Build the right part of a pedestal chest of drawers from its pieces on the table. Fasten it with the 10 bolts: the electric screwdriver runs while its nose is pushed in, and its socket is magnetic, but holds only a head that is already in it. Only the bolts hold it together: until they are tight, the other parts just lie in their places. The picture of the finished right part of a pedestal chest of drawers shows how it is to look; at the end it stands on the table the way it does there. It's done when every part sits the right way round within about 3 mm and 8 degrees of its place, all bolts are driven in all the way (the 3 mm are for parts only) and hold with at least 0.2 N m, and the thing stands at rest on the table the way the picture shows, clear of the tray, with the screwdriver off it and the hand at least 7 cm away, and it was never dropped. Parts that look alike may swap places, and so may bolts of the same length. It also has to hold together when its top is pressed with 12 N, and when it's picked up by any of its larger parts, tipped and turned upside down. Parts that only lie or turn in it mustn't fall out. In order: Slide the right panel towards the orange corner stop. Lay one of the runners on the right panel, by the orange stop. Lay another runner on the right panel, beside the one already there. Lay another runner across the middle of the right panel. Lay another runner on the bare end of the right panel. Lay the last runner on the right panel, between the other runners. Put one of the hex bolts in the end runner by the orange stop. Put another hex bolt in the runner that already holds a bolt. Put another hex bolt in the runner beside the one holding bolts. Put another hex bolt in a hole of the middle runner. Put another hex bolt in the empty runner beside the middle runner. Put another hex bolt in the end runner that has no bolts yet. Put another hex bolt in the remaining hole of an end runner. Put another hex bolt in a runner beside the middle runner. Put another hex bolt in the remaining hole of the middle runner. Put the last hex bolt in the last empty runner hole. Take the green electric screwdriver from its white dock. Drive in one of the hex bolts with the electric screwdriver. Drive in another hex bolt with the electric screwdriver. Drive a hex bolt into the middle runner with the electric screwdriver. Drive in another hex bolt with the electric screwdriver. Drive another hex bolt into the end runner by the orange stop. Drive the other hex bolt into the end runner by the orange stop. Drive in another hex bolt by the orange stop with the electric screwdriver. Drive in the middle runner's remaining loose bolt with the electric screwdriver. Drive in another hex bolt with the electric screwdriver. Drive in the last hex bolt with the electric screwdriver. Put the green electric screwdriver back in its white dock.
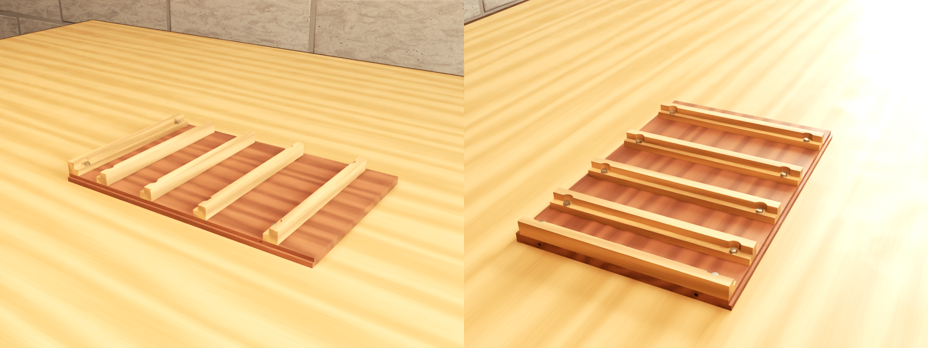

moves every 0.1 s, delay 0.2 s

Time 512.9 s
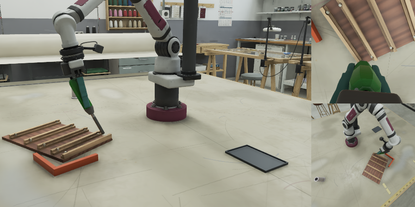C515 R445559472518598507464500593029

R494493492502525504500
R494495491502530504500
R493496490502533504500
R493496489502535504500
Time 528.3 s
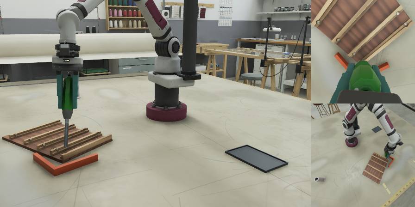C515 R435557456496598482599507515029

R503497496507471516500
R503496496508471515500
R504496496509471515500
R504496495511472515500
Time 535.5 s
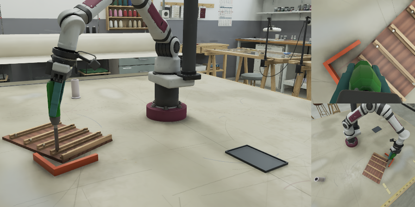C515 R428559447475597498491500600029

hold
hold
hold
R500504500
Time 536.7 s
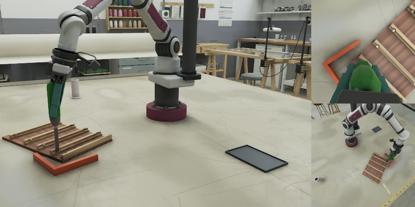C515 R429560447475597498491500600029

hold
hold
hold
R500504500
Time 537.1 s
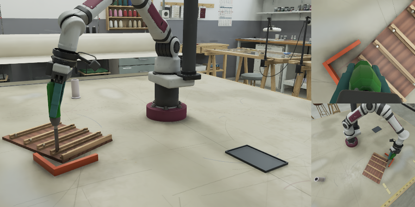C515 R429560447475597497490500600029

hold
hold
hold
hold
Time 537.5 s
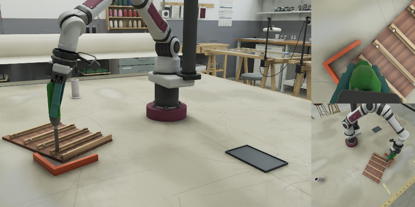C515 R429560447475597498491500600029

hold
hold
R500504500
hold
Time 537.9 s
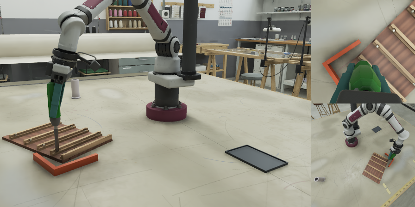C515 R429560447475597498490500600029

R500504500
hold
R500505500
hold
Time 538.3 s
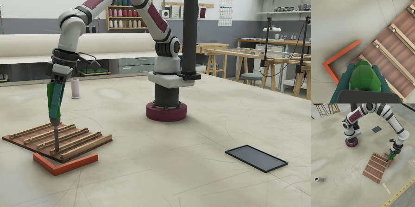C515 R429560447475597498491500600029

hold
hold
hold
hold
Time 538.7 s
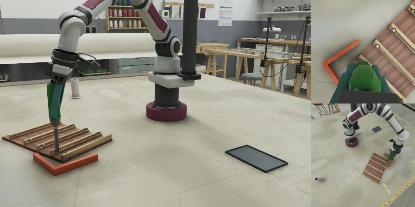C515 R429560447475597498491500600029

hold
R499504500
hold
hold
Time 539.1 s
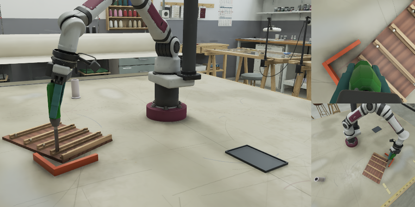C515 R429560447475597498491500600029

R500503499
hold
hold
hold
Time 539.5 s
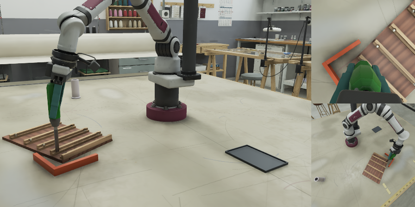C515 R428560447475597498491500600029

R500503500
R500504501
hold
hold
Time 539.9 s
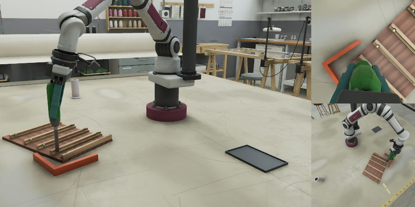C515 R428560447475597498490499599029

hold
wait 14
R499503500
hold
R499501500
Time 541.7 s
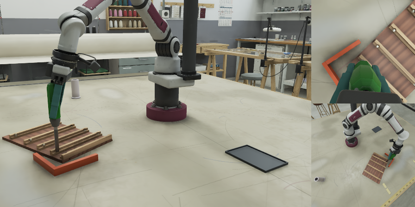C515 R428560447475597498490500600029

R500498500
R501498500499500502500
R503498500499500503500
R504498500499500504500
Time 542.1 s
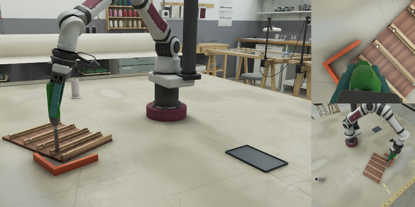C515 R429560447475597498491500600029

R505498499499500504500
R506498499500500504500
R505498500500500504500
R505499501499500504500
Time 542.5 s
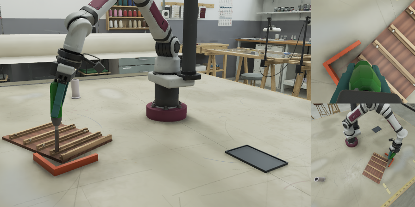C515 R430560447469595497491500600029

R505499501499500504500
R505499500500500504500
R505499500500500505500
R505499501499500505500
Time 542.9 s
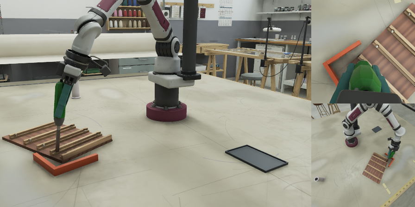C515 R432560447462592496491500600029

R505499501499500504500
R505500501500500504500
R505500501500500505500
R505500501500500505500
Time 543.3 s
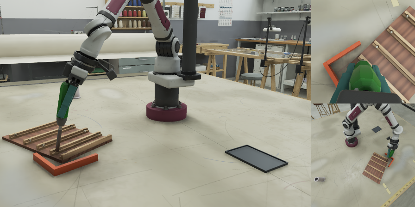C515 R434560447455589495490501600029

R505500501500500505500
R505500501500500505500
R505500500501501504500
R505501500500501504500
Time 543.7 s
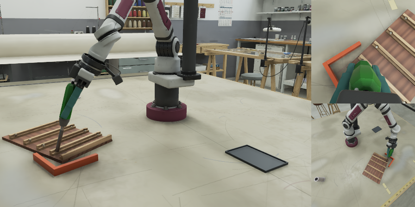C515 R436561447448585494490501600029

R506501501500500506500
R507501501500500506500
R507501501500500505500
R506500501500500505500
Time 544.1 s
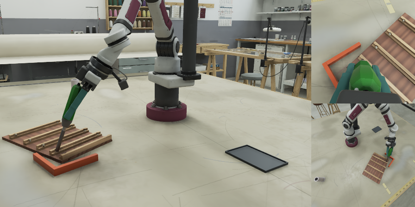C515 R438561447442581494491500600029

R505498501500500504500
R504496500500500503500
R502496500500500501500
R502497500
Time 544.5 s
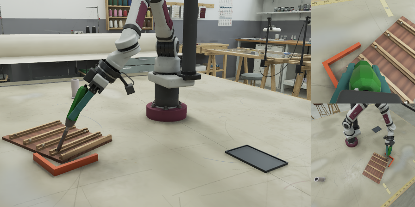C515 R441561448436577494491500600029

R501496500
R499493502
R494489505500500498500
R487488510501500497500
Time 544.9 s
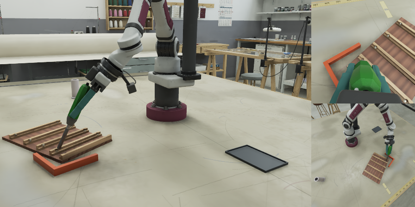C515 R442559448436576494491500600029

R479489515501500496500
R475491517500500495500
R475493515500500495500
R481496511
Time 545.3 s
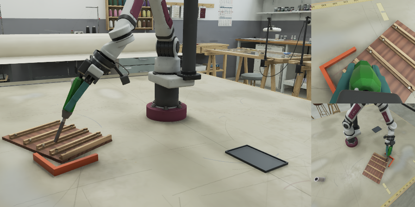C515 R435555453440580494490500600029

R489499505500500499500
R495500502
hold
hold
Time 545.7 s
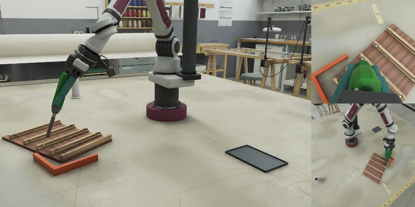C515 R428554457444583494490500600029

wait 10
R500500500
hold
R498502499
R496507499
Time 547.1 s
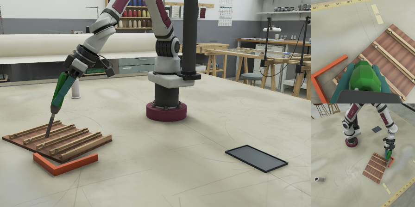C515 R427554457444583494490500600029

R496509500500501501500
R496509499
R497508499
R498505499
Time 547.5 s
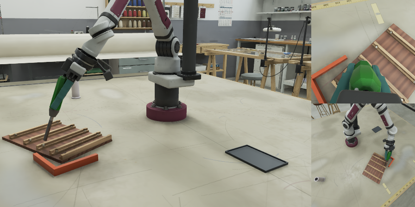C515 R426557457443582495491500600029

R498502499
R498499499
R496498499500500499500
R495498498500500497500
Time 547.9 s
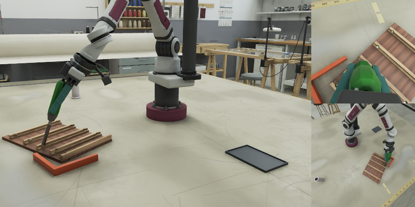C515 R425560456444583495491500600029

R494498498500500497500
R494498499500500496500
R493498499500500495500
R493499499500500495500
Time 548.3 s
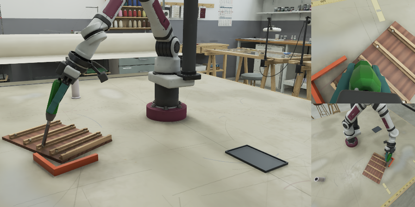C515 R423559456448585496492499600029

R493499499500499495500
R492499499499499495500
R492499499499500495500
R493499499500500495500
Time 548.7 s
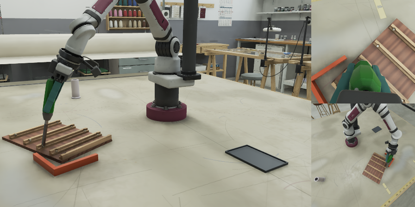C515 R421558456456590497491499600029

R493499499500500495500
R493499500500500495500
R493499500499500495500
R494500499500500496500
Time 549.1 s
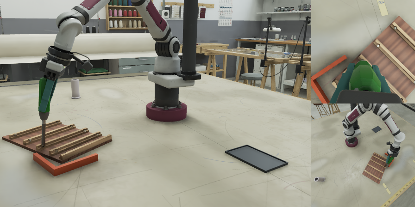C515 R418558455466594498491499600029

R495500499500500497500
R496500499500500498500
R498499500500500499500
R499499500
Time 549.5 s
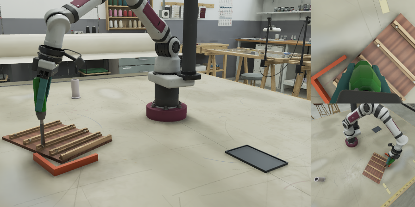C515 R415558455474597498492500600029

hold
hold
hold
hold
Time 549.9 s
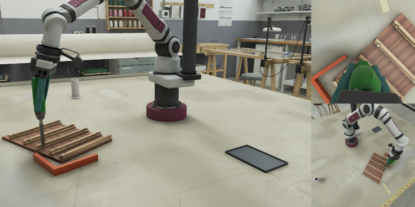C515 R415558455475597498492500600029

hold
hold
hold
hold
